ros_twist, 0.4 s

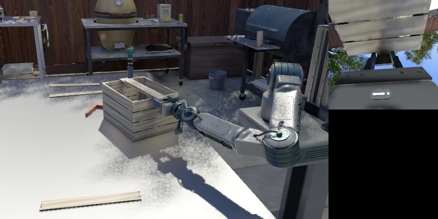R 483 -230 183, 30 -95 0, 95 30 1, 42. Base. Camera 849 1012 662, -27 -89 -37, -96 29 2

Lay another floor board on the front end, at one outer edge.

twist: {linear: {x: -0.002, y: 0.003, z: 0.078}, angular: {x: -0.09, y: 0.32, z: 0.00}}
gripper: {position: 0.032}
cmd_vel: {linear: {x: 0.000, y: 0.000}, angular: {z: 0.000}}
